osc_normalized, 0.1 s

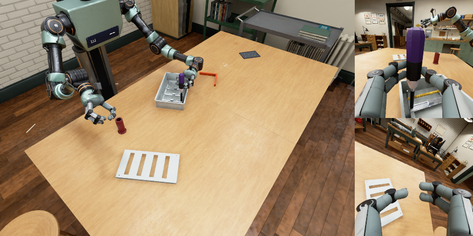R 701 -400 305, 92 -14 -36, 6 -87 49, 20, tips 0 -19 129, 12 18 131, -12 18 131. L 639 127 144, 23 -97 -4, -97 -23 0, 24, tips 0 21 145, 12 -21 146, -12 -20 146. Base. Camera 1257 -629 877, -45 52 -72, 76 65 -1

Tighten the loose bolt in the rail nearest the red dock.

[0.000, 0.000, 0.000, 0.000, 0.000, 0.000, 0.69, 0.000, 0.000, 0.000, 0.000, 0.000, 0.000, 0.000, 0.000, 0.000, 0.000, 0.000, -0.009, 0.000, 0.000, 0.000, 0.85, 0.000, 0.000, 0.000, 0.000, 0.000, 0.000, 0.000, 0.000, 0.000, 0.000, 0.000, 0.000]
